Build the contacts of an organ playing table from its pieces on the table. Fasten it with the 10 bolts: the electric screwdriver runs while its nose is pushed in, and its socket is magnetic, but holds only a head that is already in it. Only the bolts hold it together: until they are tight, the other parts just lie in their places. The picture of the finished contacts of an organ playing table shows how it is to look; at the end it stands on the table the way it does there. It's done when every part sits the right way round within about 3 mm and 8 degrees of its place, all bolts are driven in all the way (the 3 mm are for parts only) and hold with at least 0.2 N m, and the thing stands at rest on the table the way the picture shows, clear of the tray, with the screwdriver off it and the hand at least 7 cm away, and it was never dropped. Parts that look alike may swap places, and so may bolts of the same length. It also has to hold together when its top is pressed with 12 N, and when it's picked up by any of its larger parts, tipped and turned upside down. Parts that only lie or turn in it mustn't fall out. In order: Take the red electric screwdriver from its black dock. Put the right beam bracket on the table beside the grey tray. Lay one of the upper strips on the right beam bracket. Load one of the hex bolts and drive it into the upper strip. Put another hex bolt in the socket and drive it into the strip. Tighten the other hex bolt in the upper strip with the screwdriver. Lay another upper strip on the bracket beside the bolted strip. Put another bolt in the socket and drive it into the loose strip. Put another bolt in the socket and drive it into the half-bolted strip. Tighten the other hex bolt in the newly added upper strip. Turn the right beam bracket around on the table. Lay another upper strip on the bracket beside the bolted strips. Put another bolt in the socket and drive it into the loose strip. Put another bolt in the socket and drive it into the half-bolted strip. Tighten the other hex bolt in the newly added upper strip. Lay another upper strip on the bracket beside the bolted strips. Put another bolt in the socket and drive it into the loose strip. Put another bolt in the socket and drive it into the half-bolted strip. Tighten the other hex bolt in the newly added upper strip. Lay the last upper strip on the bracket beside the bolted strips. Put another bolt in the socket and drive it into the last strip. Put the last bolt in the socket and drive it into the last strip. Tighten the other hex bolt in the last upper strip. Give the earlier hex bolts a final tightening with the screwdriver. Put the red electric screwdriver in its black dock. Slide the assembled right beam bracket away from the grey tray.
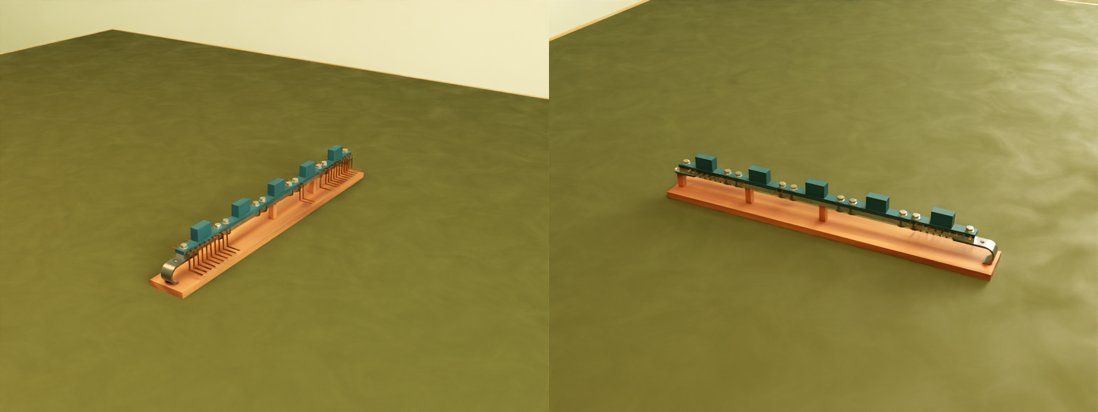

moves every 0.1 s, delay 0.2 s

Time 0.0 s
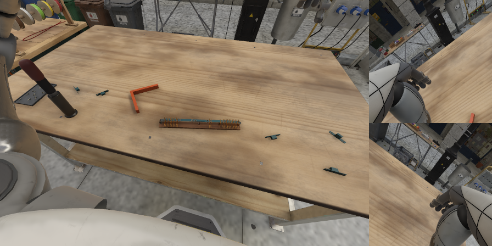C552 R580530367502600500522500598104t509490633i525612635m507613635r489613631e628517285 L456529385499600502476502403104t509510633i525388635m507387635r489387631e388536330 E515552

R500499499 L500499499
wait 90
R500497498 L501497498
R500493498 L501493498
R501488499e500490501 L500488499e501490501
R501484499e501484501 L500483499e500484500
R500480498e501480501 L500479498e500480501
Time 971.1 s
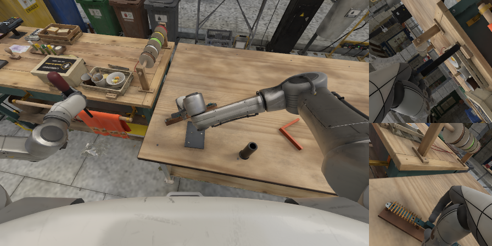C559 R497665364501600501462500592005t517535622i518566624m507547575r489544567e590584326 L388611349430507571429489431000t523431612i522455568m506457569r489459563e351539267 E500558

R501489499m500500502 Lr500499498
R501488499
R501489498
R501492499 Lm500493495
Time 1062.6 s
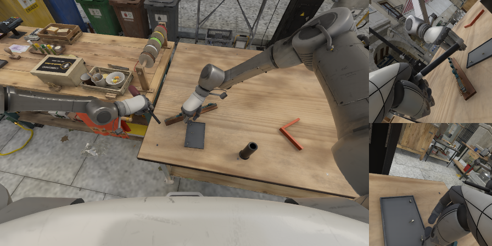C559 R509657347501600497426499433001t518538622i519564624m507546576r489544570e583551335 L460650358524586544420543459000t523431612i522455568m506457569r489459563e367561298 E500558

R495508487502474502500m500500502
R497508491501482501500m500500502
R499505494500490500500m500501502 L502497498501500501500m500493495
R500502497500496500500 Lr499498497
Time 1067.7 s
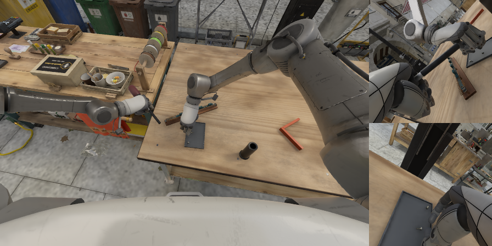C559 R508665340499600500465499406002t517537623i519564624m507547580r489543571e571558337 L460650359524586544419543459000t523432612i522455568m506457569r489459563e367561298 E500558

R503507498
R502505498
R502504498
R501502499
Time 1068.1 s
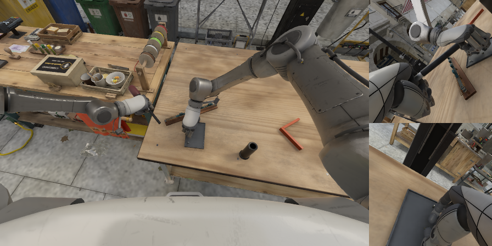C559 R510669339499600500465499406002t517537623i519564624m507547580r489543571e572561336 L460650359524586544419543459000t523432612i522455568m506457569r489459563e367561298 E500558

R501501499
Li501500500
hold
hold
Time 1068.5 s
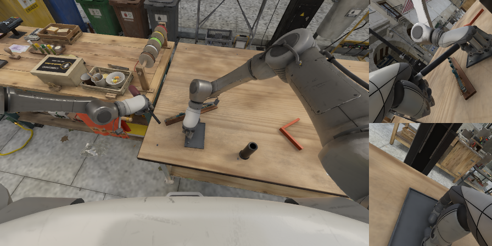C559 R510671339499600500465499406002t517537623i519564623m507547580r489543571e572562336 L460650359524586544419543459000t523431612i523455568m506457569r489459563e367561298 E500558

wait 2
Rt500501500 Li499501499
Rt501505500i500496501
Rt501506500
Rt501506500i500495500
Rt501505500i501495500
Ri501495500 Lm500492496
Rt500503499i500498499
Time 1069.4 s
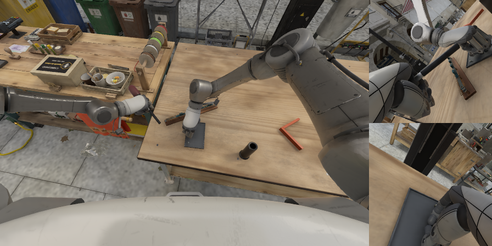C559 R511671339499600500465499406000t518543623i519561624m507547580r489543571e572562336 L460650359524586544419543459000t523432612i522455568m506457569r489459563e367561298 E500558

Rt501507497i501495497m500500498r500500497
Rt501508497i501493497m500500496
Ri501493497r500500497
Rt501507497m500500497r500500497
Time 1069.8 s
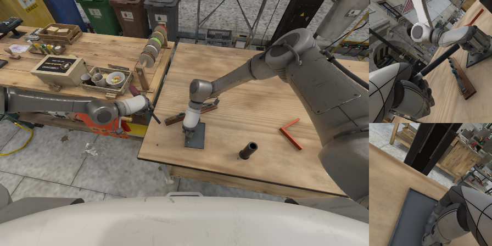C559 R511671339499600500465499406000t519545623i519558623m507547579r489543571e572562336 L460650359524586544419543459000t523432612i522455568m506456569r489459563e367561298 E500558

R500499499t501507497m500500497r500500497
R500498499t501507497m500500497r500500497
R501496499t501507497m500500497r500500497 Lr499498498
R501494499t501507497m500500497r500501497
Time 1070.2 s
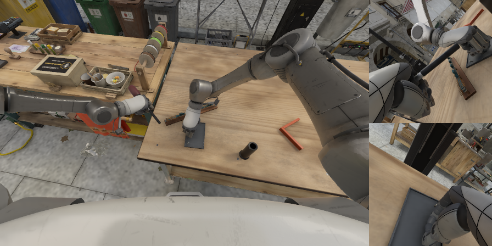C559 R510671339499600500465499406000t519546623i519557624m507547575r489544567e572562336 L460650359524586544419543459000t523432612i522455568m506456569r489459563e367561298 E500558

R501493499t501507497m500500497r500501497 Li499500499
R501493499t501507497m500500497r500501497
R501493499t501507497m500500497r500501498 Lm499493495
R501495499t501507497m500501498 Li500500499r500498497
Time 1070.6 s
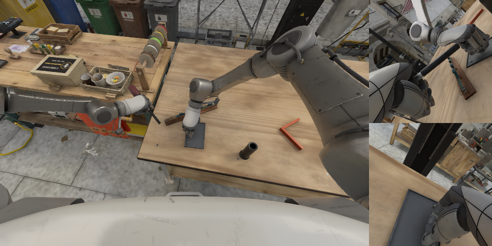C559 R510669339499600500465499406000t519546623i519557624m507547571r489544563e572560336 L460650359524586544419543459000t523432612i522455568m506456569r489459563e367561298 E500558

R501497499t501507497m500501498r500502499
Rt501507497
Rt501507497
Rt501507497
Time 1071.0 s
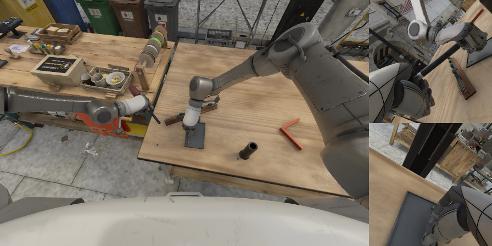C559 R510667339499600500465499406000t519546623i519557624m507548568r489546561e573559336 L460650359524586544419543459000t523432612i522455568m505457569r489459563e367561298 E500558

Rt501507497
Rt501507497 Lm500493496r500498497
Rt501507497
Rt501507497
Rt501507497 Li500500499
Rt501507497
Rt501507497
Rt501507497 Lm501493495
R501495497501501501500t501507497 L505499499
R502489496501504501500t501507497 L510500500
R505481492500510500500t501507497 L519502502r500498497
R508474486500516500500t501507497 L529504504
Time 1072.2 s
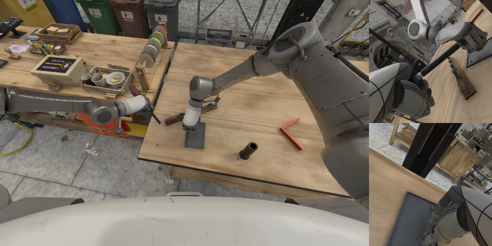C559 R510666338498600500464500407000t519546623i519557624m507548567r489547560e574558336 L461650359524586544419543459000t523432612i522455568m506457569r489459563e367562298 E500558

R509473482500521500500t501507497 L535505504i500500499m499493496
R508475483499524501500t501507497 L538506503501499501500
R504481487499521501500t501507497 L538507502e530510526
R500487495500515500500t501507497 L538507500
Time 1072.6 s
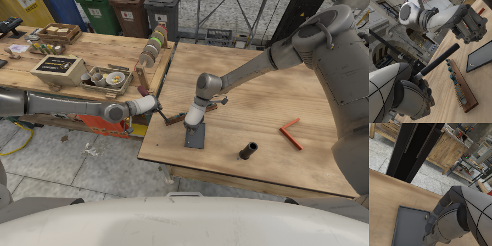C559 R513657334499600501444501417000t519546623i519557624m507548567r489547560e584549335 L472653361524587544419543459000t523432612i522455568m506457569r489459563e373568303 E500558

R497492500500509500500t501507497 L535507498e530509522
R497496501t501507497 L531507495
Rt501507497 L524505493e522507513
Rt501507497 L516503492
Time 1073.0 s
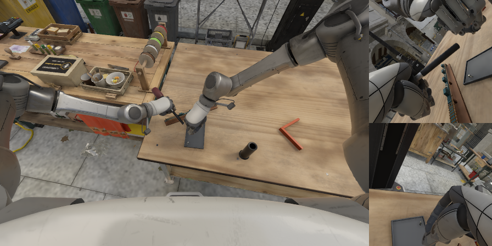C559 R513651331499600501426500432000t519546623i519557624m507548567r489547560e591544333 L487657362523587544419542459000t523432612i522455568m506457569r489459563e385573314 E500558

Rt501507497 L509500493
Rt501507497 L504499495
Rt501507497 L501499497
Rt501507497
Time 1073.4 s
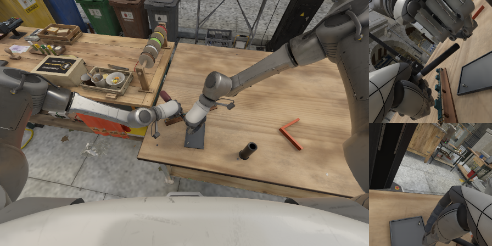C559 R512651331499600501426500433000t519546623i519557624m507548567r489547560e591544333 L495660359523587545419543459000t523432612i522455568m506457569r489459563e391575317 E500558

Rt501507497 Lm500493495
Rt501507497
Rt501507497 Li500501499
Rt501507497
Rt501507497
Rt501507497
Rt501507497
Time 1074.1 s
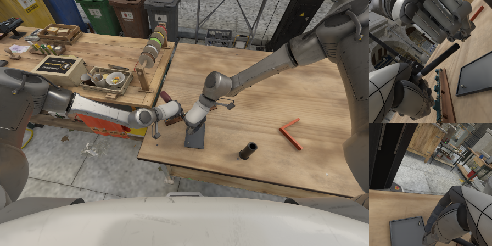C559 R512651331499600501426500433000t519546623i519557624m507548567r489547560e591544333 L495660359523586545419543459000t523432612i522455568m506457569r489459563e391575317 E500558

Rt501507497
Rt501507497
Rt501507497
Rt501507497
Rt501507497
Rt501507497
Rt501507497 Lm500493496
Rt501507497 Li499500499
Rt501507497
Rt501507497
Rt501507497
Rt501507497
Rt501507497 Lr499498498
Rt501507497 Lm499493496
Rt501507497 Li500500499
Rt501507497
R500500500500503501500t501507497
R498500502500509503500t501507497 Lr500498497
R497499503500513504500t501507497 L501498499
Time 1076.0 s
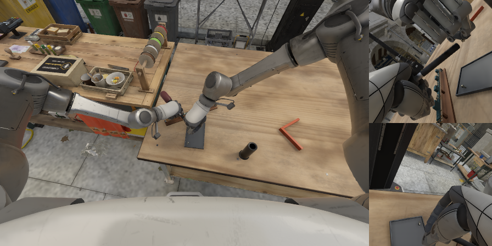C559 R512651331499600501426500433000t519546623i519557624m507548567r489547560e591544333 L495660359523586545419543459000t523432612i522455568m505456569r489459564e391575317 E500558

R497498503498514503500t501507497
R497498502497511502500t501507497
R497498501499506501500t501507497 Lm500493495
R498499500t501507497 Lr500498497
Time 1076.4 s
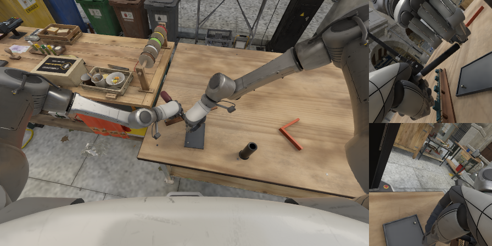C559 R511651333495600500416496446000t519546623i519557624m507548567r489547560e596546331 L495660359523586545419543459000t523432612i522455568m505456569r489459563e391575317 E500558

R498499500t501507497
Rt501507497
R499498500t501507497
Rt500507497 Li501500499
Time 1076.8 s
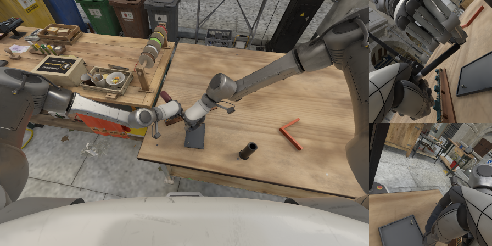C559 R510651334494600499413495451000t519546623i519557624m507548567r489547560e597547330 L495660359523586545419543459000t523432612i522455568m506457569r489459563e391575317 E500558

R499499499t500507497 Lm501493496
Rt500507497
R499499498500499500500t500507497
R499498498501496500500t500507497 Lr500498497
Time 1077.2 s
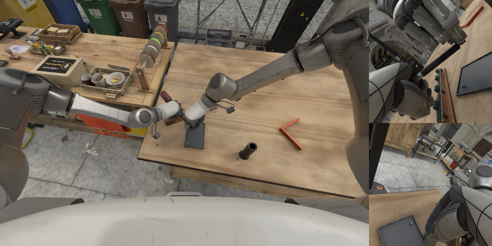C559 R510651334494600499413495451000t519546623i519557624m507548567r489547560e596547331 L495660359523586545419543459000t523432612i523455568m506457569r489459563e391575317 E500558

R499499499503491499500t500507497 Li499500500
R499499500504488499500t500507497
R500499500505486499500t500507497 Lm499493495
R500500500505487499500t500507497
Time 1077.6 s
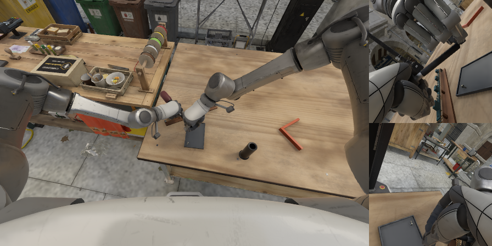C559 R509651333495600501417496445000t519546623i519557624m507548567r489547560e595546331 L495660359523586545419543459000t523431612i523455568m506457569r489459563e391575317 E500558

R500499501503491499500t500507497
R499498502t500507497
R498498502499501500500t500507497
R497498502499503500500t500506497 Li500501499
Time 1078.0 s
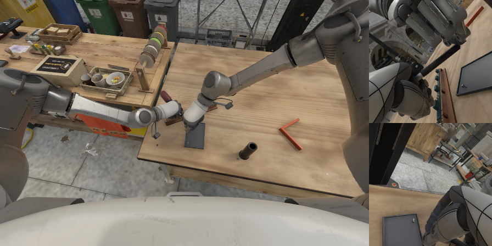C559 R510651334495600506427500431000t519546623i519557624m507548567r489547560e591545333 L495660359523586545419543459000t523432612i522455569m506457569r489459563e391576317 E500558

R497498503t500506497
R497498503t500506497
R497498503t500506497
R498498503t500506497
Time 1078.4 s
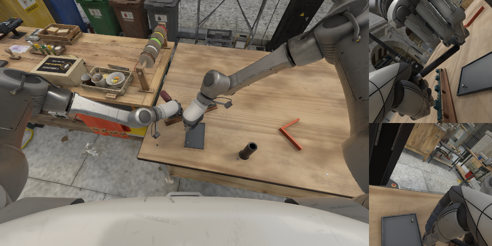C559 R509650334495600505426500433000t519546622i519557624m507548567r489547560e590545333 L495660359523586544419543459000t523432613i522455568m506457569r489459563e391575317 E500558

R498498502t500506497 Li500500499m500492496
R498498502t500504498i501496498
Rm500500501r500499501
R498500502t500505498i501495497
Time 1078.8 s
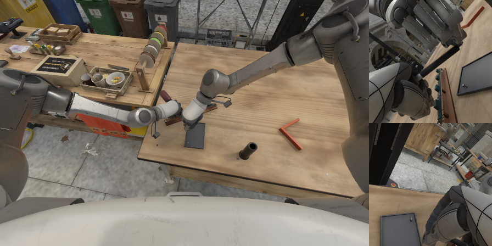C559 R508650335495600505426500433000t519548622i520556623m507548567r489547560e590545333 L495660359523587544420543459000t523432613i522455568m506457569r489459563e391576317 E500558

hold
R500500500r500501499 L502498496
R502500497i501495498 Lm501493495
R503501496m500500499
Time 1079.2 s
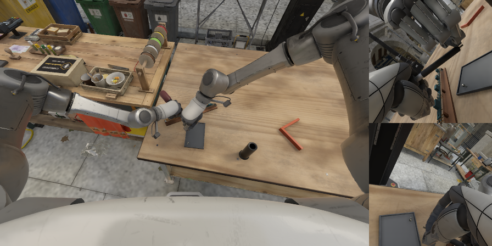C559 R508650336495600505426500433000t519547621i520556623m507548568r489546561e590545333 L495660359523586545419543459000t523432613i522455568m506457569r489459563e391576317 E500558

R505502495 Li499500499r500498498
R506502494
R506502493t500504499i500496498
R505502493m500500502r500499501 L500497499
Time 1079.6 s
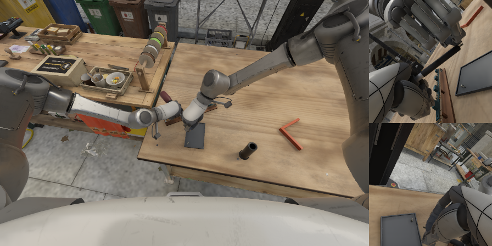C559 R509650334495600505426500433000t519547621i520556623m507548568r489547560e591545333 L495660359523586545419543459000t523432613i522455568m506457569r489459563e391576317 E500558

R505501494t500505498
R504500495t500505498i501495497m500500501 Li500500499m499493496
R503496496t500505498
R502490496499500500500t500505498m500500499r500501499
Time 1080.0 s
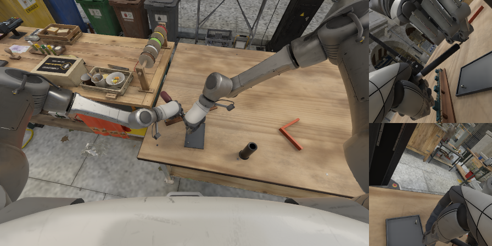C559 R511651332495600505426500433000t519548622i520556623m507548569r489546561e593545332 L495660359523586545419543459000t523432613i522455568m506457569r489459563e391575317 E500558

R500486497498500499500t500505498
R498484498498500498500t500505498
R497485498498500497500t500505498
R498488499498500498500t500505498
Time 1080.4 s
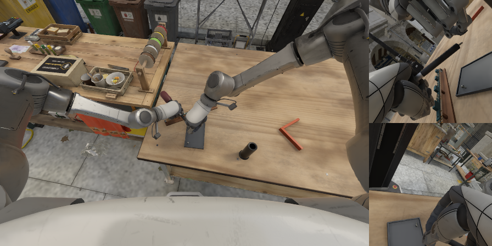C559 R512648331496600504426499433000t519548622i520556623m507548568r489547560e593542332 L495660359523586545419543459000t523432612i522455568m506457569r489459563e391575317 E500558

R499494499t500505498
Rt500505498
Rt500505498
Rt500505498 Li500500499
